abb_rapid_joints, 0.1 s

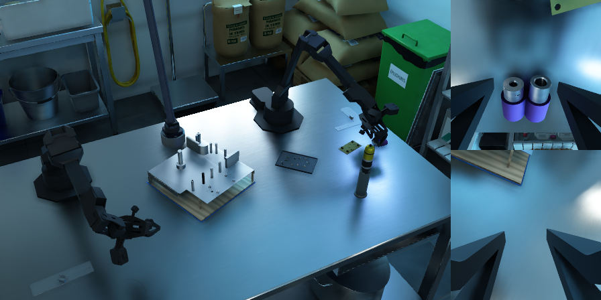R joints 6 39 63 50 87 45, 552 -263 129, -17 75 -64, 76 51 40, 36. L joints -31 16 111 -24 44 71, 392 733 26, 2 34 -94, -100 8 0, 56. Camera 1635 -504 1308, -71 32 -63, 42 91 -1
T_ROB_R: MoveAbsJ [5.8,39.3,62.9,49.9,87.5,45.1], vmax, fine, tool0;
T_ROB_R: g_MoveTo 36.0;
T_ROB_L: MoveAbsJ [-30.6,16.4,110.9,-24.2,43.5,70.9], vmax, fine, tool0;
T_ROB_L: g_MoveTo 55.6;

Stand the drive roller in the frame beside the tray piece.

T_ROB_L: MoveAbsJ [-31.0,17.3,110.9,-24.6,42.4,71.1], vmax, fine, tool0;
T_ROB_L: g_MoveTo 55.5;
